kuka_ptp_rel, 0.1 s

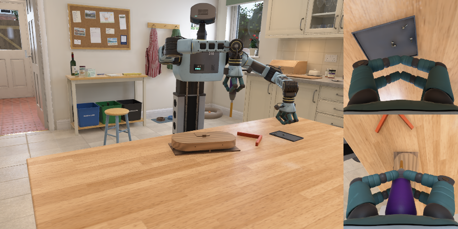R joints 101 15 -95 73 100 -91 62, 531 -40 1014, 1 -1 -100, 100 -9 1, 6, tips 19 -10 108, 19 12 108, -19 14 109, -19 -13 108. L joints 43 57 -52 91 64 -87 31, 485 347 812, 1 3 -100, -100 -6 -1, 0, tips 19 6 109, 19 -7 109, -19 -7 109, -19 6 109. Torso joints 685. Base. Camera 1640 -727 1228, -92 31 -25, 32 95 2

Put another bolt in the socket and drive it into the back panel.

R: GRIP(0.0)
L: PTP_REL {A1 -0.47, A2 -0.16, A3 -0.62, A4 0.70, A5 -0.63, A6 0.11, A7 -0.76}
L: SET_thumb({thumb_x 0.0, thumb_y -2.2, thumb_z -1.7})
L: SET_index({index_x 0.0, index_y 2.4, index_z -2.6})
L: SET_middle({middle_x 0.0, middle_y 2.2, middle_z -3.5})
L: SET_ring({ring_x 0.0, ring_y -2.5, ring_z -2.5})
